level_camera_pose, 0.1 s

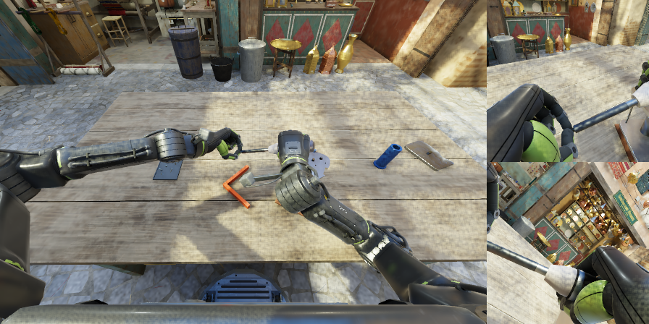R 128 375 365, 21 78 59, 0 -60 80, 0, tips 14 41 122, 21 47 124, 5 48 122, -12 47 122, -27 88 110. L -8 409 382, 66 75 -2, -22 17 -96, 0, tips 18 -40 105, 19 -52 108, 7 -45 63, -11 -43 56, -22 -42 51. Base. Head 0 50. Camera 571, 0 77 64, 100 0 0
R532594341521578559500440580000t500500500i500500500m500500500r500500500l500500500 L498602345566575498478517404000t500500500i500500500m500500500r500500500l500500500 B500500500 E500500

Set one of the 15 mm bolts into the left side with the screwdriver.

Rt508523490i497477486m500499499 L498602346569571514485532406000t502495497i501504498
